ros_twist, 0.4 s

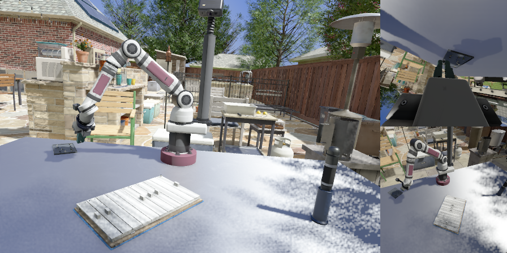R 36 -451 69, -56 -41 -72, 68 -72 -11, 6. Camera 1064 57 396, -98 -1 -21, -3 100 7

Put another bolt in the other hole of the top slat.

twist: {linear: {x: 0.113, y: 0.194, z: 0.037}, angular: {x: 0.48, y: -0.29, z: 0.33}}
gripper: {position: 0.000}
